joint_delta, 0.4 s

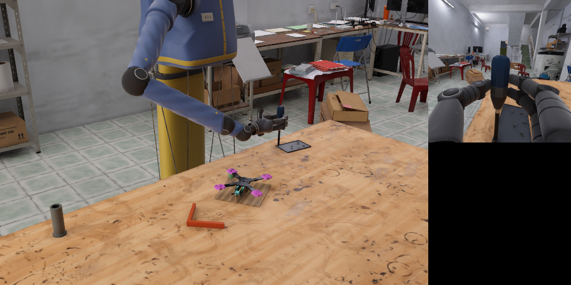R joints 47 50 -91 100 0 41 136, 612 -9 151, -3 100 1, 100 3 0, 28, tips 0 -26 176, 15 24 177, -15 24 178. Torso joints 824. Base. Camera 1926 -1694 893, -67 64 -38, 69 72 0

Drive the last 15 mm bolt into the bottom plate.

R502487505491496496504485t500523491i500480492m500481493 B500500500
